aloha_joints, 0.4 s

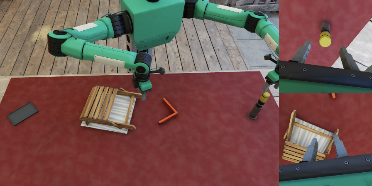R joints 125 55 -116 114 -71 85 -34, 513 -278 251, -1 0 -100, 100 -3 -1, 38. L joints 95 36 -83 62 -91 101 -157, 742 330 245, 0 0 -100, 5 100 0, 70. Torso joints 556. Base. Camera 1162 -595 1136, -58 27 -77, 42 91 1
[1.660, 0.636, -1.450, 1.088, -1.587, 1.756, -2.733, 0.63, 2.178, 0.953, -2.033, 1.992, -1.243, 1.482, -0.598, 0.34, 0.556, 0.000, 0.000, 0.000]

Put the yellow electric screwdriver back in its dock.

done
